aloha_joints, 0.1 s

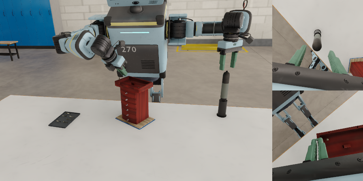R joints 111 19 -83 84 -55 92 96, 425 -6 232, -56 30 -77, 49 87 -1, 6. L joints 118 89 -79 113 -85 102 -116, 380 487 263, 0 0 -100, 64 -77 0, 62. Torso joints 420. Base. Camera 1449 275 575, -90 -20 -38, -20 98 -4
[2.055, 1.549, -1.375, 1.965, -1.476, 1.788, -2.020, 0.56, 1.930, 0.336, -1.457, 1.471, -0.967, 1.599, 1.683, 0.05, 0.420, 0.000, 0.000, 0.000]

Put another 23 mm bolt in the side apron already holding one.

[2.055, 1.549, -1.375, 1.964, -1.476, 1.788, -2.021, 0.56, 1.929, 0.333, -1.459, 1.473, -0.973, 1.594, 1.685, 0.00, 0.420, 0.000, 0.000, 0.000]
